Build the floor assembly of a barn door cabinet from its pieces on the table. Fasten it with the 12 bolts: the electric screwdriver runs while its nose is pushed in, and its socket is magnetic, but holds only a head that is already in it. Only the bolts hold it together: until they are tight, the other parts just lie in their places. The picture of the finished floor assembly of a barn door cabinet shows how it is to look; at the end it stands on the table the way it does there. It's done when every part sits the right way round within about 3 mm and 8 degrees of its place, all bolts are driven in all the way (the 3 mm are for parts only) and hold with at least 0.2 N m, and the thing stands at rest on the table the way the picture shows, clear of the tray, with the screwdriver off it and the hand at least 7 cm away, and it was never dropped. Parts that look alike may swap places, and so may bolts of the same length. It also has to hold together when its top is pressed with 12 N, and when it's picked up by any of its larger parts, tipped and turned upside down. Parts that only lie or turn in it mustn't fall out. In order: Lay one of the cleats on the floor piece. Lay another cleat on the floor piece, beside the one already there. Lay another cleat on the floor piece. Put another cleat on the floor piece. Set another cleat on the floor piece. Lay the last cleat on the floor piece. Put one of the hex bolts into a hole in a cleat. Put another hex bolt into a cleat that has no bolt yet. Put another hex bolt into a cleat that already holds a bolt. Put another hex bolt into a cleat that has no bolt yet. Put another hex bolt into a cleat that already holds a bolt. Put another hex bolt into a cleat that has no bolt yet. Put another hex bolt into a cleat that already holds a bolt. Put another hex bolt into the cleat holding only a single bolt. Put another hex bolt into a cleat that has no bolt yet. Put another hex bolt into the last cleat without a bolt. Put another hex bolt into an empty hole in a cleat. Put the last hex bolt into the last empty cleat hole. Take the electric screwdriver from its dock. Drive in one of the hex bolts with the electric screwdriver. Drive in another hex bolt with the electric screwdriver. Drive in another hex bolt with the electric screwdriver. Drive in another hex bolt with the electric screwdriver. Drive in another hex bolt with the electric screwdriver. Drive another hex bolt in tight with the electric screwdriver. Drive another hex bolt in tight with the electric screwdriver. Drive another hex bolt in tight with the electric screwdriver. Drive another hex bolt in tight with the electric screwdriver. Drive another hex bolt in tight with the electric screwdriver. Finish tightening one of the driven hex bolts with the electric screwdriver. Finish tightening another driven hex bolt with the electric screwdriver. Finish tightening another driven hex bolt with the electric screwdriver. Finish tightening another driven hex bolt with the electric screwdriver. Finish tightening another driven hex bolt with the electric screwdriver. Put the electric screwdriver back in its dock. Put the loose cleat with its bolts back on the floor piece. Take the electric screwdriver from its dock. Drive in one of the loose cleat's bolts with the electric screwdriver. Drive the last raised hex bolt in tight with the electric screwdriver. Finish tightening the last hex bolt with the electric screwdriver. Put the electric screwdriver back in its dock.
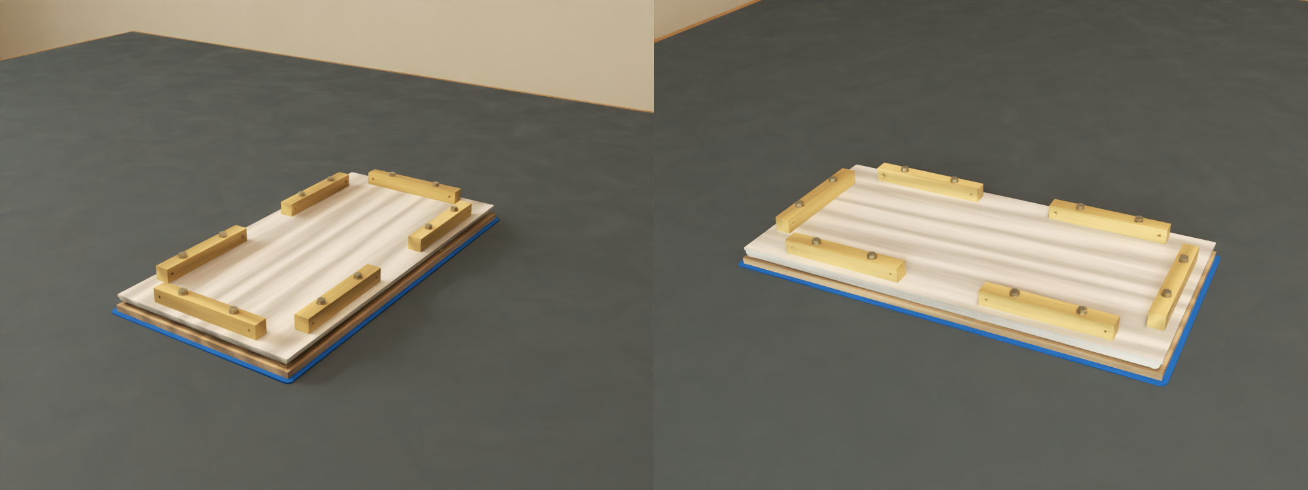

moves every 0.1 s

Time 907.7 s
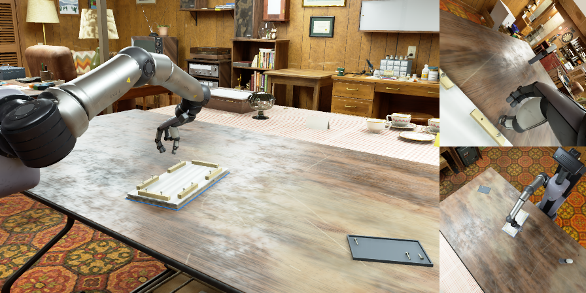C516 R461587559499600501409499542026t512520605i520559605m506559605r492534555e451518491

R499502499
R499503499
hold
hold
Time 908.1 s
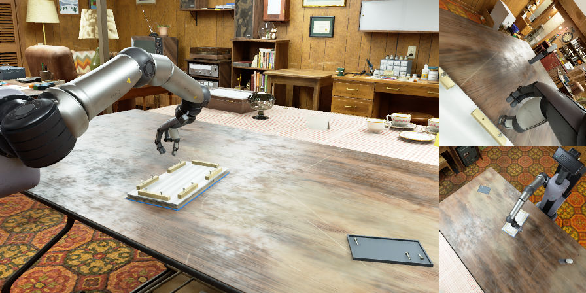C516 R461588559499600501409499542026t512520605i520559605m506559605r492534555e451519491

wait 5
Rt501498500i500503501m500498499
Rt500490501i498512502m499488491
Rt500479501i497522501m499482478
Rt500474499i496525498m500481464
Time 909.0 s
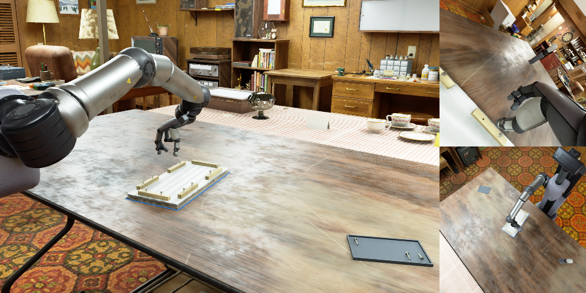C516 R461588559499600501409499542036t512510606i518571608m504547595r492534555e451519491

Rt500479497i495518496m501490469
hold
Ri497503499m500500493
hold
